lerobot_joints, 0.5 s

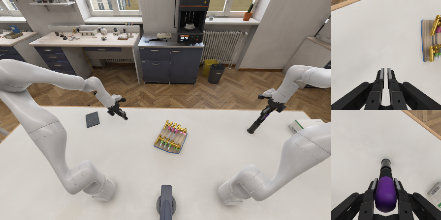R joints -58 40 -39 80 26 69 46, 479 -636 190, 0 0 -100, 50 -86 0, 35. L joints -41 45 -43 100 7 49 33, 499 315 113, -3 -41 -91, -52 -77 36, 7. Camera -81 2 826, 68 2 -73, 3 -100 0
{"right_j1.pos": -58.0, "right_j2.pos": 40.0, "right_j3.pos": -39.2, "right_j4.pos": 80.5, "right_j5.pos": 25.8, "right_j6.pos": 68.8, "right_j7.pos": 46.2, "right_grip.pos": 41, "left_j1.pos": -41.2, "left_j2.pos": 44.6, "left_j3.pos": -43.4, "left_j4.pos": 100.3, "left_j5.pos": 6.5, "left_j6.pos": 48.8, "left_j7.pos": 33.3, "left_grip.pos": 9}

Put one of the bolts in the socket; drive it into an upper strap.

{"right_j1.pos": -58.0, "right_j2.pos": 40.0, "right_j3.pos": -39.2, "right_j4.pos": 80.5, "right_j5.pos": 25.8, "right_j6.pos": 68.8, "right_j7.pos": 46.2, "right_grip.pos": 0, "left_j1.pos": -38.6, "left_j2.pos": 42.6, "left_j3.pos": -27.6, "left_j4.pos": 93.2, "left_j5.pos": 5.1, "left_j6.pos": 53.4, "left_j7.pos": 13.2, "left_grip.pos": 10}
